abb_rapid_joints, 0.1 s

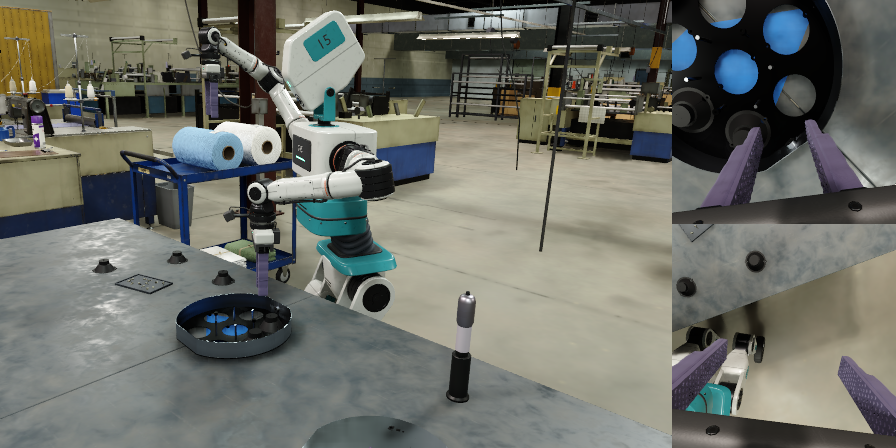R joints 161 44 -129 79 -47 115 -152, 380 -331 1262, 0 0 -100, 0 -100 0, 128. L joints 106 78 -117 124 -94 79 38, 354 346 858, 1 0 -100, -13 -99 -1, 50. Torso joints 335. Base. Camera 647 1671 1409, -34 -90 -27, -94 34 3
T_ROB_R: MoveAbsJ [161.0,43.6,-128.6,79.2,-46.9,115.3,-151.7], vmax, fine, tool0;
T_ROB_R: g_MoveTo 128.0;
T_ROB_L: MoveAbsJ [106.4,78.4,-116.9,123.8,-93.5,79.2,37.8], vmax, fine, tool0;
T_ROB_L: g_MoveTo 49.8;
Set_torso [335.3];
Set_base [0.0,0.0,0.0];

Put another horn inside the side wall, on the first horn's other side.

T_ROB_R: MoveAbsJ [161.0,43.6,-128.5,79.2,-47.0,115.4,-151.6], vmax, fine, tool0;
T_ROB_L: MoveAbsJ [104.0,69.3,-115.1,124.8,-93.0,77.5,47.6], vmax, fine, tool0;
T_ROB_L: g_MoveTo 51.6;
